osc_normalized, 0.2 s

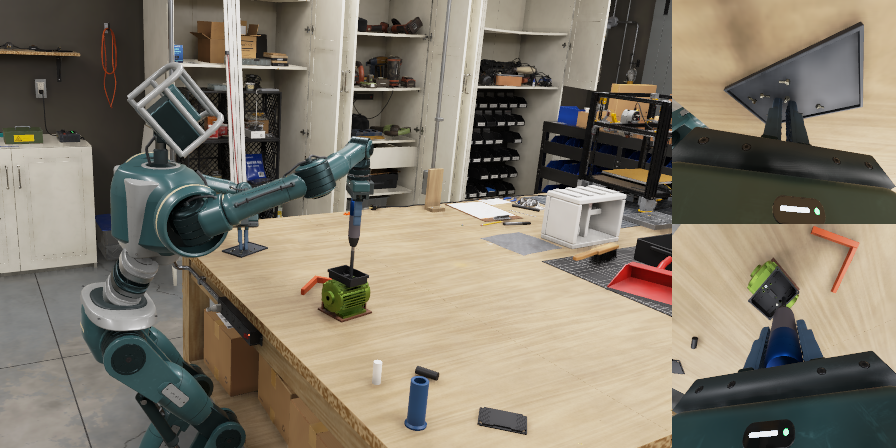R 548 -161 280, 0 1 -100, 34 94 1, 35. L 444 438 18, -10 -37 -92, 97 -26 -1, 8. Base. Camera -424 -1723 795, 48 83 -28, 87 -49 6

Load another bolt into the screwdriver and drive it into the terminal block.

[0.001, 0.000, -0.014, 0.000, 0.000, 0.000, 1.00, -0.002, 0.002, 0.000, 0.000, 0.000, 0.007, 0.97, 0.000, 0.000, 0.000]
